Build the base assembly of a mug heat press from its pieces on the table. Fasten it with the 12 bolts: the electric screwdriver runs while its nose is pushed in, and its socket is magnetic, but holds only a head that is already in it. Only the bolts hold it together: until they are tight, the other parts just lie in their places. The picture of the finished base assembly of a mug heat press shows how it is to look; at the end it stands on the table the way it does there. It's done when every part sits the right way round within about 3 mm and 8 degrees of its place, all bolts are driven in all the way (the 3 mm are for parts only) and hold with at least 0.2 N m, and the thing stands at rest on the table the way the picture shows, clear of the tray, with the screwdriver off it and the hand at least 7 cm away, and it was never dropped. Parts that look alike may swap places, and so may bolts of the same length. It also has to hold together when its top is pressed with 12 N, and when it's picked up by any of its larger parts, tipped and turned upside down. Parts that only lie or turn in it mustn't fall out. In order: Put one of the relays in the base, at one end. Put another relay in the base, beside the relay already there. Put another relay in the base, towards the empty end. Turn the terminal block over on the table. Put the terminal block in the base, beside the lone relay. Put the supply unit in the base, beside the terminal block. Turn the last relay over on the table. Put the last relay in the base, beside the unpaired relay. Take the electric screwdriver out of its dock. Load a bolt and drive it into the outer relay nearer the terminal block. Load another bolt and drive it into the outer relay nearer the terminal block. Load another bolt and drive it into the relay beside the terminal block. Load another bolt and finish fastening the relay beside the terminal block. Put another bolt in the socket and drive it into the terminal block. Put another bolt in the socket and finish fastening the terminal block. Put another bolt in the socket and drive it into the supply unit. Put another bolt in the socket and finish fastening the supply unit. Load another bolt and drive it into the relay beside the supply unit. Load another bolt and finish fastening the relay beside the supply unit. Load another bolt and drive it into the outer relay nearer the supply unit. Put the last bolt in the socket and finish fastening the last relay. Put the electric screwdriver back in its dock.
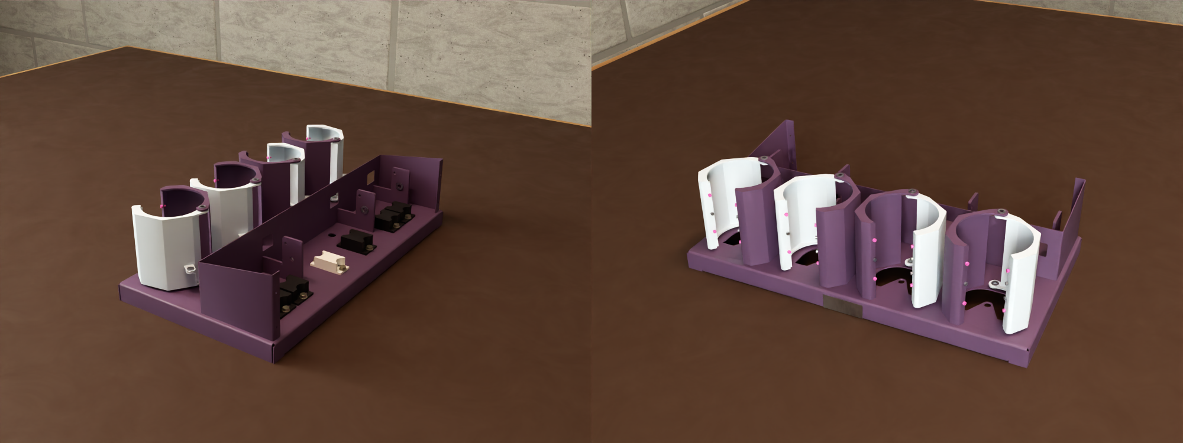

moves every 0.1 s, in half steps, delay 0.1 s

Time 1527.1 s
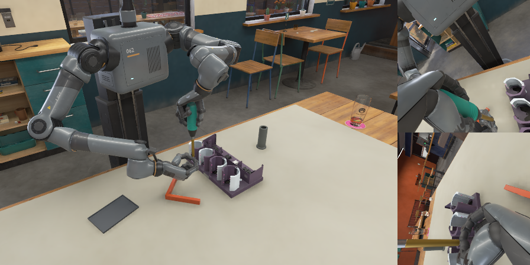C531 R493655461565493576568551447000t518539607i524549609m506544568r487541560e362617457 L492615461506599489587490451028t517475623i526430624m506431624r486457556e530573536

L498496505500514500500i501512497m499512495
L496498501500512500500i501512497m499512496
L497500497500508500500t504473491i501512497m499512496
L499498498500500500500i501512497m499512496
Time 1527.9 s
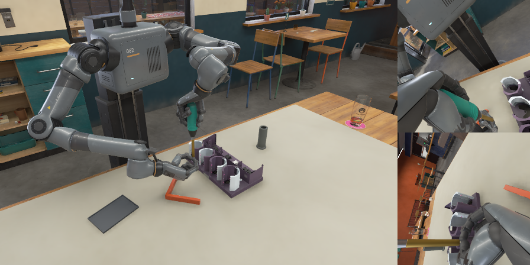C531 R493656461565493576568552447000t518539607i524549609m506544568r487541560e362617457 L492615461505599489584490447028t517475623i526430624m506431624r486457556e529573534

L498496501500498500500i501512497m499512496
L498492501i501512497m499512496
L499488503i501512497m499512496
L499486503i501512497m499512496
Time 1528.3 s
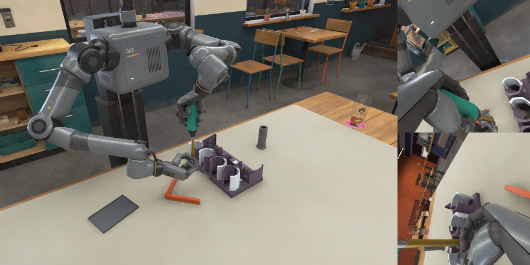C531 R493655461565493576568551447000t518538607i524549609m506544568r487541560e362617457 L492615461505599489585490448028t517475623i526430624m506431624r486457556e529573535

L500486500i501512497m499512495
Rt500502499 Li501512497m499512496
L498496501i501512497m499512496
Li501512497m499512496
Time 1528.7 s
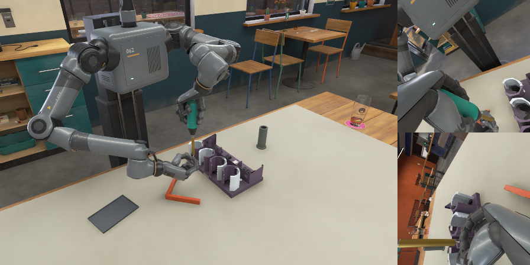C531 R493655461565493576568551447000t518539607i524549609m506544568r487541560e362617457 L492613461505599489585490448028t517475623i526430624m506431624r486457556e529572535

Li501512497m499512496
Li501512497m499512496
Li501512497m499512496
Li501512497m499512495
Lt502473491i501512497m499512495
Li501512497m499512496
Li501512497m499512496
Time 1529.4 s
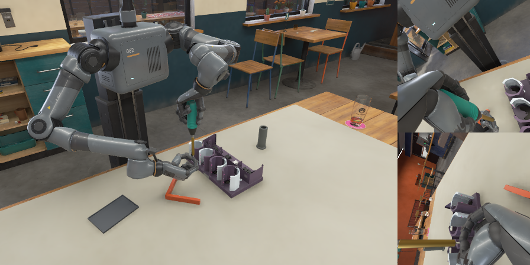C531 R493655461565493576568551447000t518539607i524549609m506544568r487541560e362617457 L492613461505599489585490448028t517475623i526430624m506431624r486457556e529572535

Li501512497m499512496
Lt503473491i501512497m499512495
Li501512497m499512495
Li501512497m499512495
Li501512497m499512496
Li501512497m499512496
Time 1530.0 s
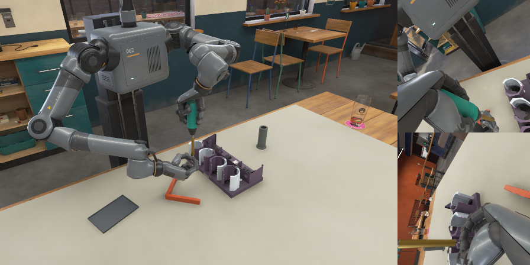C531 R493655461565493576568551447000t518539607i524549609m506544568r487541560e362617457 L492613461505599489585490448028t517475623i526430624m506431624r486457556e529572535

Li501512497m499512496
Li501512497m499512496
Li501512497m499512496
Li501512497m499512496
Li501512497m499512495
Li501512497m499512495
Li501512497m499512496
Li501512497m499512496
Li501512497m499512496
Li501512497m499512496
Li501512497m499512496
Li501512497m499512496
Li501512497m499512496
Li501512497m499512495
Li501512497m499512495
Li501512497m499512496
Li501512497m499512496
Li501512497m499512496
Li501512497m499512496
Li501512497m499512496
Li501512497m499512496
Li501512497m499512496
Rt500500499i500501499m500500502r500500501 L500494500i501512497m499512496
Rt500497500i501506500m500500505r500499504 L500492500i501512497m499512495
R497500499t500495501i501510501m500500506r500500506 L498488501i501512497m499512495
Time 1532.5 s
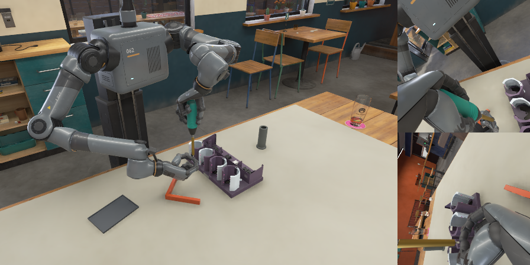C531 R493655461565493576568551447000t518539607i524550608m506544569r487541561e362617457 L492612461505599489585490448028t517475623i526430624m506431624r486457556e529572535

R494500496t500495501i501509501m500500505r500499505 L499484503i501512497m499512496
R487496486 L501482504i501512497m499512496
R478494474 L502480506500498500500i501512497m499512496e504486505
R465494461 L507476514500496500500i501512497m499512496
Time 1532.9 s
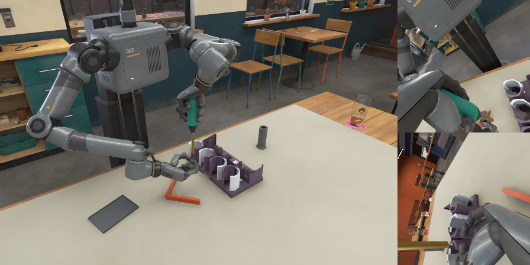C531 R491655459565493576567552447001t518534607i525559609m506544574r487540566e361617458 L492610461505599489585490448028t517475623i526430624m506431624r486457556e529571535

R458490451 L514472527500494500500i501512497m499512496
R451490443 L525472546500492500500i501512497m499512496
R447488438 L534472562500490500500i501512497m499512496
R447486438 L543482576500488500500i501512497m499512495e539496582
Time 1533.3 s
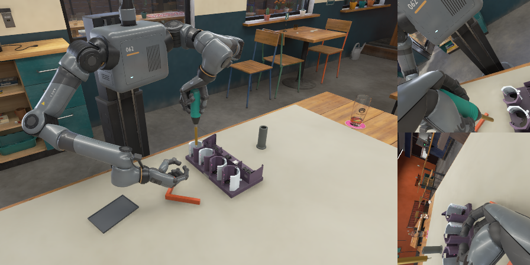C531 R481653447565493576567552447002t518533607i525560609m506544574r487540566e356614460 L496604469506599489587489453028t517475623i526430624m506431624r486457556e533569541

R449484439497500503500 L547494585500486500500i501512497m499512495
R459484444490498508500 L548510589503486501500i501512497m499512496
R470484451484494514500e485460463 L547524587503486501500i501512497m499512496
R484484459474492522500 L545536582502486499500i501512497m499512496e514508601
